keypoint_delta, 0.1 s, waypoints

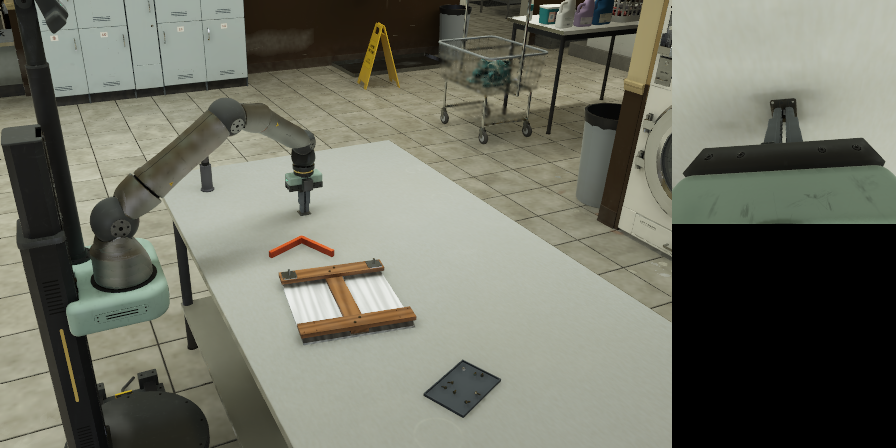R -98 901 1887, 0 100 0, 93 0 38, 5. Base. Camera 919, 0 45 89, 100 0 0

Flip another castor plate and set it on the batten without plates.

R500486497504500503496500500 B500500500
